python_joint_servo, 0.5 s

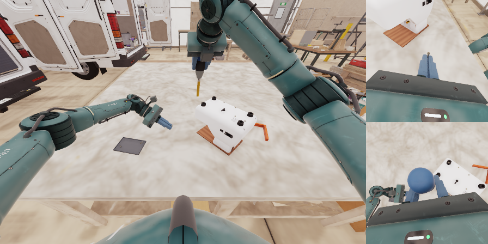R joints 92 14 -55 80 52 -102 47, 604 -64 407, 62 4 -79, 7 -100 0, 36. L joints 80 24 -98 47 -29 74 -106, 568 67 131, -20 -82 -54, -94 31 -11, 2. Torso joints 363. Base. Head 0 40. Camera 114 0 540, 77 0 -64, 0 -100 0
right.servo_j([1.607, 0.244, -0.965, 1.393, 0.903, -1.781, 0.818])
right.gripper.move(0.036)
left.servo_j([1.391, 0.411, -1.712, 0.816, -0.507, 1.284, -1.844])
left.gripper.move(0.002)
torso.move(0.363)
base.move(0.000, 0.000, 0.000)
head.move(0.001, 0.698)

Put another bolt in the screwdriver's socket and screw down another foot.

right.servo_j([1.525, 0.260, -0.955, 1.561, 0.937, -1.761, 0.798])
right.gripper.move(0.026)
left.servo_j([1.291, 0.374, -1.546, 0.893, -0.335, 1.138, -1.750])
left.gripper.move(0.000)
head.move(0.001, 0.699)
